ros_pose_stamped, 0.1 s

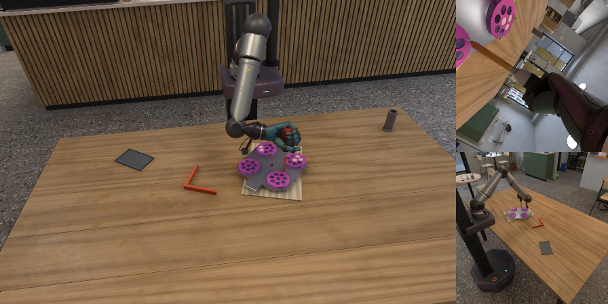R 618 119 192, 76 64 -15, -65 76 -7, 0, tips 35 60 104, 19 34 72, 5 33 71, -9 30 66, -22 30 63. Base. Camera 1455 -187 877, -78 5 -62, 10 99 -4
pose: {position: {x: 0.6176, y: 0.1191, z: 0.1925}, orientation: {x: -0.286, y: 0.703, z: 0.200, w: 0.619}}
gripper: {position: 0.0000}
thumb: {thumb_x: 0.0354, thumb_y: 0.0604, thumb_z: 0.1041}
index: {index_x: 0.0195, index_y: 0.0344, index_z: 0.0723}
middle: {middle_x: 0.0051, middle_y: 0.0332, middle_z: 0.0712}
ring: {ring_x: -0.0091, ring_y: 0.0300, ring_z: 0.0660}
little: {little_x: -0.0216, little_y: 0.0299, little_z: 0.0625}
base: {forward: 0.0000, left: 0.0000, turn_left: 0.000}

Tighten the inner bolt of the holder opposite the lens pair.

pose: {position: {x: 0.6179, y: 0.1189, z: 0.1859}, orientation: {x: -0.287, y: 0.705, z: 0.199, w: 0.617}}
thumb: {thumb_x: 0.0342, thumb_y: 0.0633, thumb_z: 0.1029}
index: {index_x: 0.0196, index_y: 0.0465, index_z: 0.0563}
middle: {middle_x: 0.0052, middle_y: 0.0437, middle_z: 0.0593}
ring: {ring_x: -0.0095, ring_y: 0.0412, ring_z: 0.0523}
little: {little_x: -0.0207, little_y: 0.0391, little_z: 0.0478}
